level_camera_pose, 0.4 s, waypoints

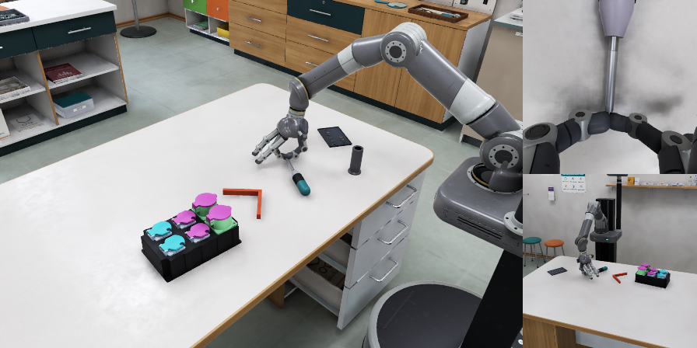R 100 895 1393, -17 98 -5, -95 -17 -27, 0, tips 0 -11 158, 30 117 164, 0 7 160, -30 112 166. Base. Camera 915, 1 57 82, 100 -1 0
R525724598483598495405483473000t500500500i500500500m500500500r500500500 B500500500

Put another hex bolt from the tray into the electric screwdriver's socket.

R525724598491600497404491472000t500502499m500499500r500501500
